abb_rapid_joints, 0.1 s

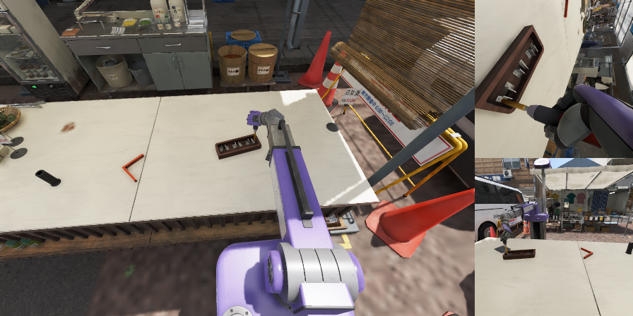R joints 5 81 116 37 -41 -116, 793 -8 928, 65 -29 -70, 30 95 -12, 10, tips 15 33 121, 21 62 123, 4 56 122, -12 55 120, -27 57 107. Torso joints 683. Base. Head -5 54. Camera 30 165 1653, 58 -5 -81, -9 -100 0
MoveAbsJ [5.4,81.2,116.2,37.4,-40.6,-116.4], vmax, fine, tool0;
g_MoveTo 10.4;
Set_thumb [15.1,33.5,121.0];
Set_index [21.1,62.0,122.6];
Set_middle [4.3,55.9,121.7];
Set_ring [-12.3,55.4,119.7];
Set_little [-27.2,56.8,107.4];
Set_torso [682.9];
Set_base [0.0,0.0,0.0];
Set_head [-5.0,54.0];

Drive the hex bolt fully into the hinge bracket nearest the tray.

MoveAbsJ [5.4,80.7,116.4,37.6,-40.3,-116.7], vmax, fine, tool0;
g_MoveTo 0.5;
Set_thumb [16.2,46.6,115.9];
Set_index [20.3,54.0,121.0];
Set_ring [-12.3,56.2,119.7];
Set_little [-27.2,56.7,107.6];
Set_base [0.0,-0.1,0.0];
